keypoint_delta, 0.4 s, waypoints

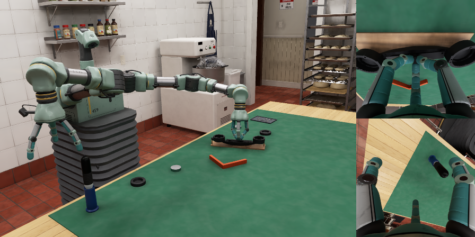R -410 369 938, 0 100 0, 64 0 77, 142, tips 0 -82 147, 71 41 147, -71 41 147. L 299 616 1581, -5 98 -21, 98 9 20, 5, tips 0 9 147, 11 -6 146, -9 -5 146. Base. Camera 671, -1 30 95, 100 5 0

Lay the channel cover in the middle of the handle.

R500500499499501501499500501 L497505502495499498506500500t501493496i490507494m506503497 B500500500
